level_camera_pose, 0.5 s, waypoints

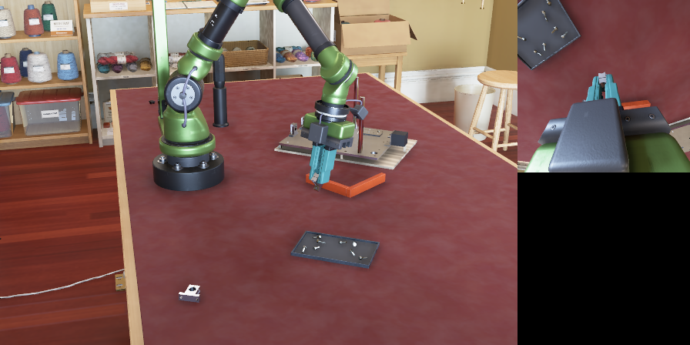R 119 527 1300, -16 99 -5, -76 -9 64, 11. Camera 617, 0 37 93, 100 1 0
R530632575484599495424491564011

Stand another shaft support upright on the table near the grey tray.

R516643572452577457431498573006
